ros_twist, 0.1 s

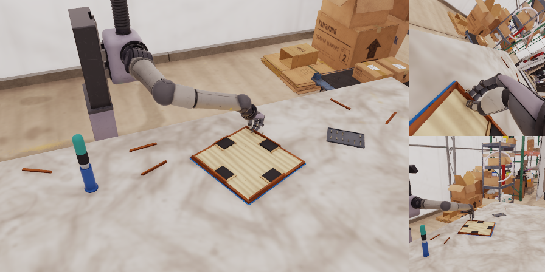R 471 -439 22, 0 0 -100, 94 35 0, 7, tips 12 30 105, 20 49 105, 5 49 105, -8 33 55. Base. Camera -139 -1492 914, 27 74 -61, 94 -35 0

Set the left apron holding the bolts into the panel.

twist: {linear: {x: 0.006, y: 0.003, z: 0.001}, angular: {x: 0.00, y: 0.00, z: 0.00}}
gripper: {position: 0.007}
thumb: {thumb_x: 0.000, thumb_y: 0.000, thumb_z: 0.000}
index: {index_x: 0.000, index_y: 0.000, index_z: 0.000}
middle: {middle_x: 0.000, middle_y: 0.000, middle_z: 0.000}
ring: {ring_x: 0.000, ring_y: 0.000, ring_z: 0.000}
cmd_vel: {linear: {x: 0.000, y: 0.000}, angular: {z: 0.00}}
